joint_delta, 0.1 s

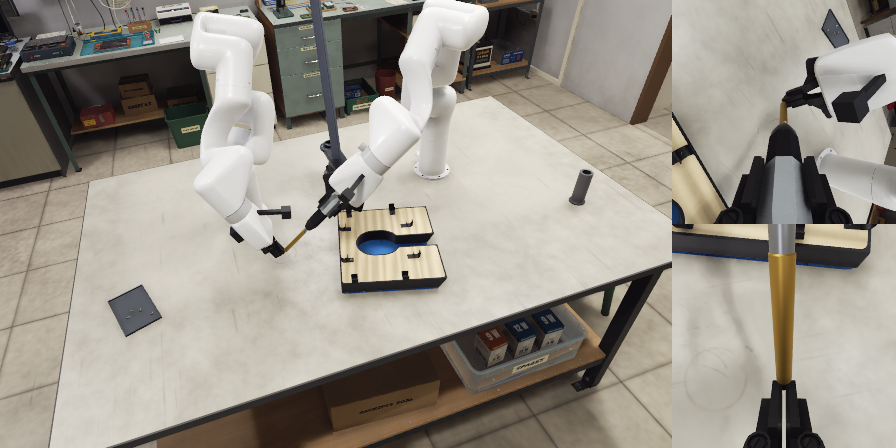R joints -44 -23 35 159 53 54 -128, 365 -297 105, 8 45 -89, 98 -19 0, 2. L joints 10 10 38 119 53 38 -29, 393 -143 224, -14 -69 -71, -52 -56 65, 29. Camera 1276 -384 923, -74 21 -64, 32 95 -6

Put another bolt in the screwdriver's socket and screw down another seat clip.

R500500499499500502500501 L506501495499502500584472
